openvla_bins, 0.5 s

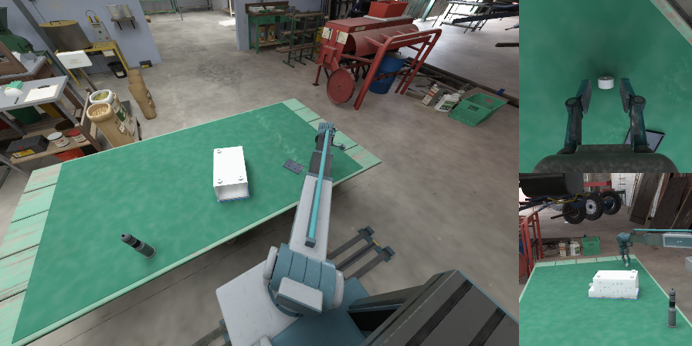R 397 -71 1061, 22 70 68, -37 71 -60, 42. Base. Head -28 50. Camera 806, 0 -65 -76

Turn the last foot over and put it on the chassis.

125 128 129 111 160 101 111 128 128 128 128 128
